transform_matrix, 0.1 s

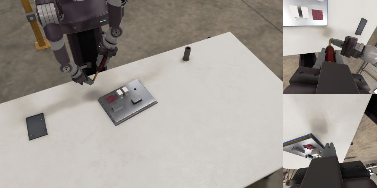R 339 -104 90, -2 49 -87, -100 0 2, 2. L 341 -24 213, 1 -46 -89, -1 -89 46, 30. Base. Camera 1300 -242 1193, -55 27 -79, 42 91 2
right matrix: -0.007 -1.000 -0.019 0.339 -0.873 -0.003 0.489 -0.104 -0.488 0.020 -0.872 0.090; gripper: 0.002
left matrix: 1.000 -0.009 0.009 0.341 -0.004 -0.890 -0.455 -0.024 0.012 0.455 -0.890 0.213; gripper: 0.030
base: 0.000 0.000 0.000

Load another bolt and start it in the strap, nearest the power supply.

right matrix: -0.008 -1.000 -0.018 0.338 -0.871 -0.002 0.491 -0.101 -0.491 0.020 -0.871 0.095; gripper: 0.000
left matrix: 1.000 -0.009 0.008 0.341 -0.004 -0.886 -0.463 -0.025 0.011 0.463 -0.886 0.214; gripper: 0.000
